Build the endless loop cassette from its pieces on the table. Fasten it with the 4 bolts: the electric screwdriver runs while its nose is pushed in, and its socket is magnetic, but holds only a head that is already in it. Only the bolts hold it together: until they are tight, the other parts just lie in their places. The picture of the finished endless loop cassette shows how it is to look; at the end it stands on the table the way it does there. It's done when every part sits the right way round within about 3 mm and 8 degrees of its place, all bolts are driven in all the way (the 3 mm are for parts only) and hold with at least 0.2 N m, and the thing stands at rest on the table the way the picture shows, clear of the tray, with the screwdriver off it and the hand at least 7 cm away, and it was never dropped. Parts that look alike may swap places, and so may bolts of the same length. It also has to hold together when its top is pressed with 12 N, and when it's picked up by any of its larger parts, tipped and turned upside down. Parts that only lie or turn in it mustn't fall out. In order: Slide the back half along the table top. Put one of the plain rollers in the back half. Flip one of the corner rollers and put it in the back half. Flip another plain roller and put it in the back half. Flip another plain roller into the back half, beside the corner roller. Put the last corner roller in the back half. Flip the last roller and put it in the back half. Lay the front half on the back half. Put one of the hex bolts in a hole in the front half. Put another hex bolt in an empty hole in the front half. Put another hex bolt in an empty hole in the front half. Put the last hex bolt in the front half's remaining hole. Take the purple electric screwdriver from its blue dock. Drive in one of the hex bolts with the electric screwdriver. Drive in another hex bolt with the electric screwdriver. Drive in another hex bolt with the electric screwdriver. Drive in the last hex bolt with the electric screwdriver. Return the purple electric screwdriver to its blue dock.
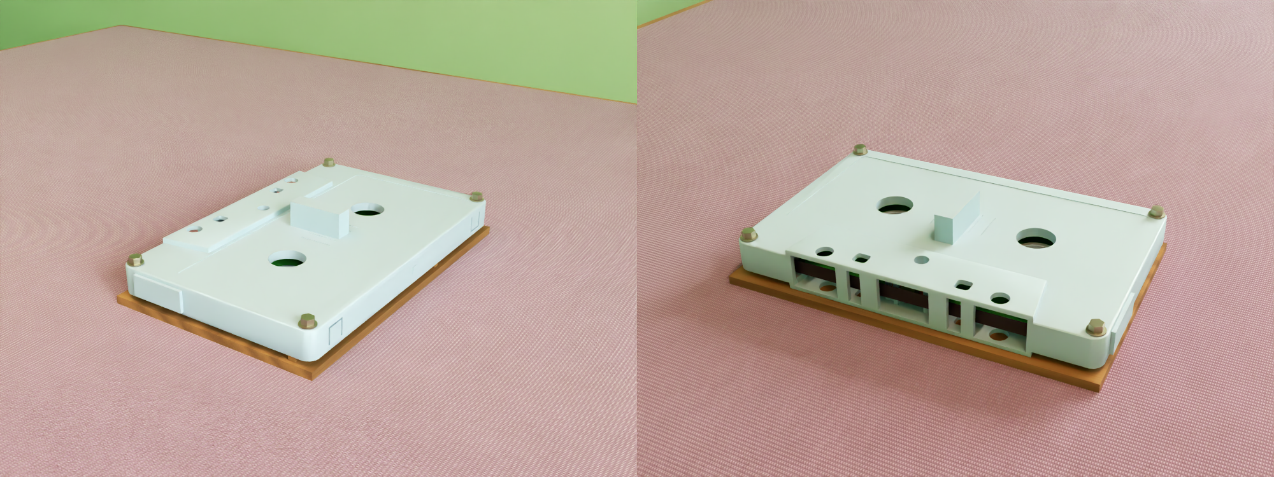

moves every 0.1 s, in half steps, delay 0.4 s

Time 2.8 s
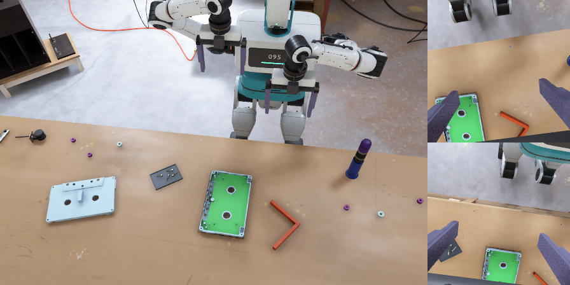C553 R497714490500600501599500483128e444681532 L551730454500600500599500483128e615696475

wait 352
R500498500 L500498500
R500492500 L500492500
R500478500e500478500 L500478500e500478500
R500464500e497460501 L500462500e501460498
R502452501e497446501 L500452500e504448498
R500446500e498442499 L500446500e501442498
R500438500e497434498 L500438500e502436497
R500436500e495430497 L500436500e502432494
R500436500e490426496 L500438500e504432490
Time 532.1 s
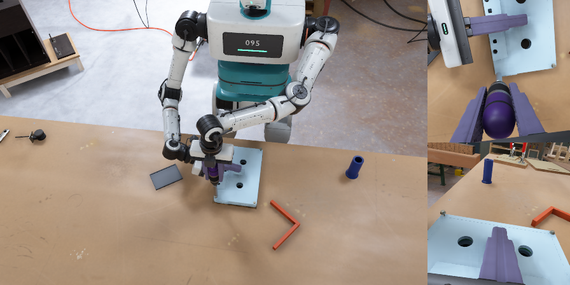C553 R510787434594532486485499401000e440767520 L487760410500600500598500482035e551704447

hold
hold
hold
hold
hold
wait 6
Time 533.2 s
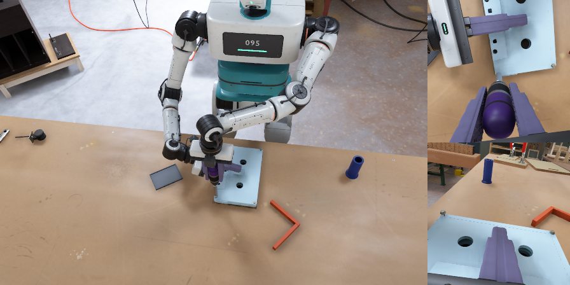C553 R510787434594532486485499401000e440767520 L487760410500600500598500482035e551704447

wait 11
L498504499
L498510499
L498514499
L500512500
L500512500
L501516498
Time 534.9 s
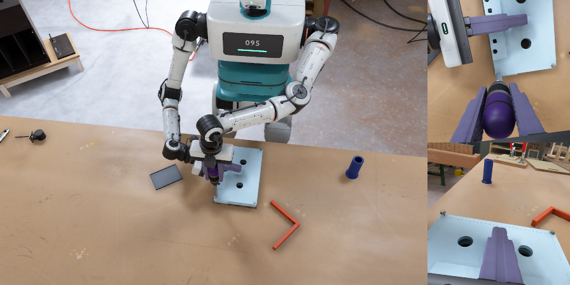C553 R510787434594532486485499401000e440767520 L486761410500600500598500482035e551705447

hold
hold
L503508499
L503512499
L501512498
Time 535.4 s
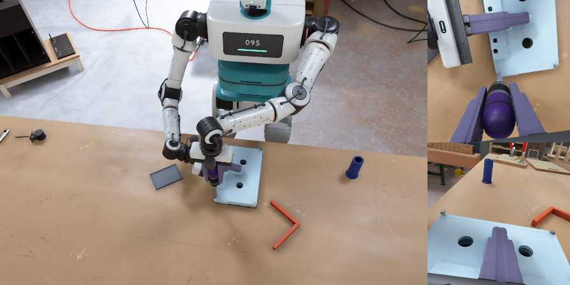C553 R510787434594532486485499401000e440767520 L486763410499600500598501482035e551706447

hold
L500512500
hold
L503512499
L503512499
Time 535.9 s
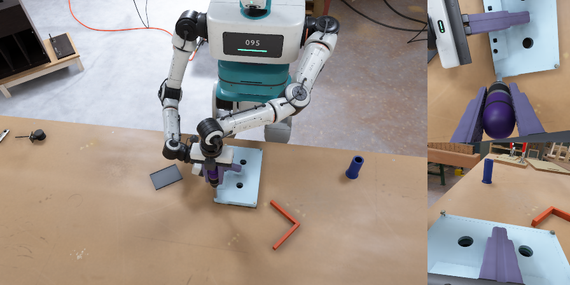C553 R510787434594532486485499401000e440767520 L486764410499600500598501482035e551706447

L501514498
hold
hold
hold
hold
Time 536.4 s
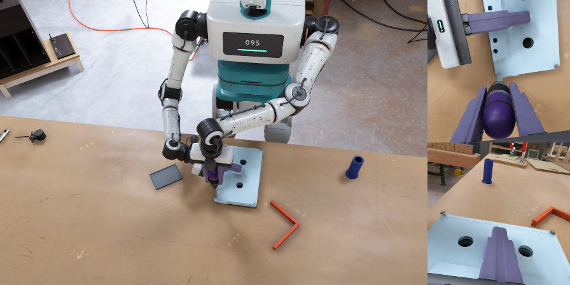C553 R510787434594532486485499401000e440767520 L486764410499600500598501482035e551706447

L503514499
hold
hold
L501514498
hold
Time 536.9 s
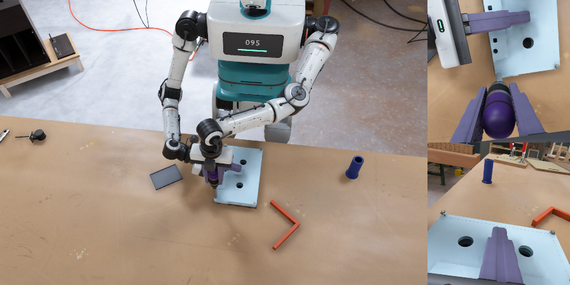C553 R510787435594532486485499401000e440767520 L486765410499600500598501482035e551706448

hold
L503514499
hold
hold
L501514498
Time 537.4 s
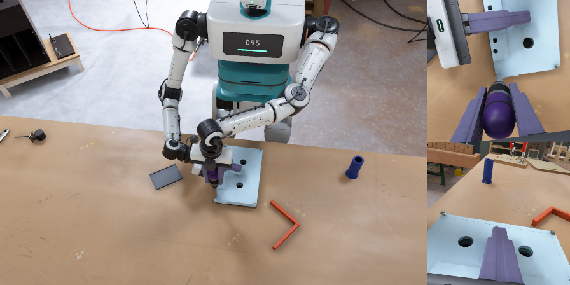C553 R510787435594532486485499401000e440767520 L486765410499600500598501482035e551706448

hold
hold
L503514499
hold
hold
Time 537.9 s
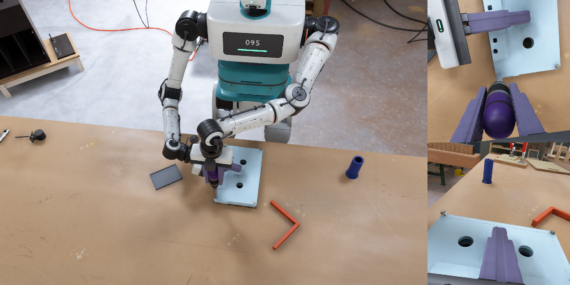C553 R510787435594532486485499401000e440767520 L486765410499600500598501482035e551707448

L501514498
hold
hold
L503514499
hold
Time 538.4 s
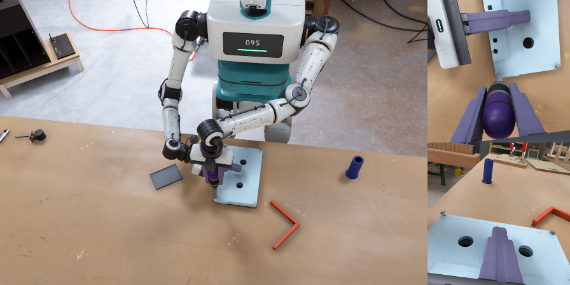C553 R510787435594532486485499401000e440767520 L486765410499600500598501482035e551707448

L503514499
hold
L501514498
hold
L501516498
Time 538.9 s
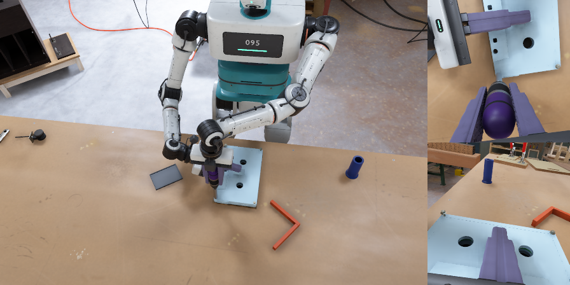C553 R510787435594532486485499401000e440767520 L486765410499600500598501482035e551707447

hold
hold
hold
hold
L503516499e480560523
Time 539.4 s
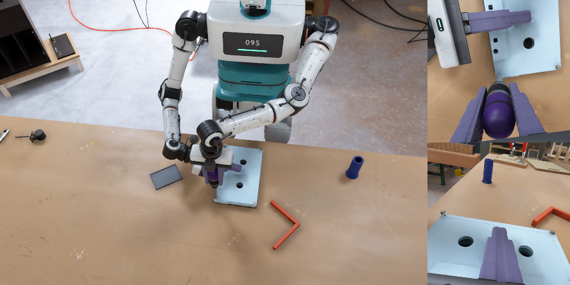C553 R510787435594532486485499401000e440767520 L486766410499600500598501482035e550707448

hold
hold
hold
hold
hold
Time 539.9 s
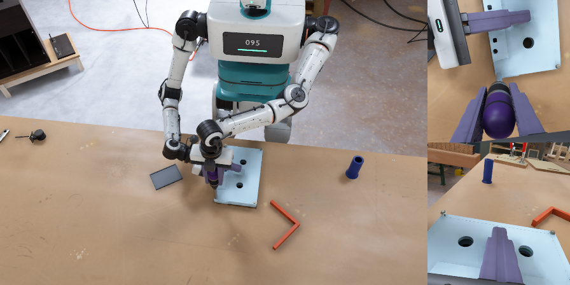C553 R510787435594532486485499401000e440768520 L486766410500600499598500481035e548713450

hold
hold
hold
hold
hold
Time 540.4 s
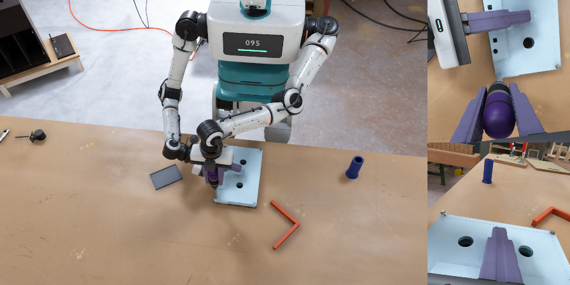C553 R510787435594532486485499401000e440767520 L486766410499600500598501482035e548713451

hold
hold
hold
hold
hold
hold
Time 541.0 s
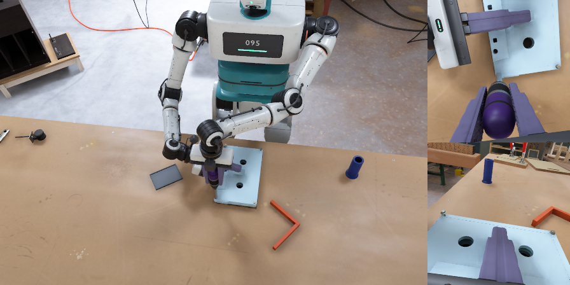C553 R510787435594532486485499401000e440767520 L486766410499600500598501482035e548713451

hold
hold
hold
hold
hold
hold
